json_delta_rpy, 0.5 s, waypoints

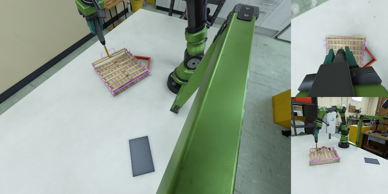R 490 96 259, 33 -7 -94, -20 -98 0, 35. Camera 12 444 528, 23 -41 -88, -87 -49 0

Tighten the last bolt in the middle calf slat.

{"arm": {"position": {"x": -54.0, "y": -104.3, "z": -5.9}, "rotation": {"roll": 0.5, "pitch": 0.2, "yaw": 0.0}, "grip": 0.01}}
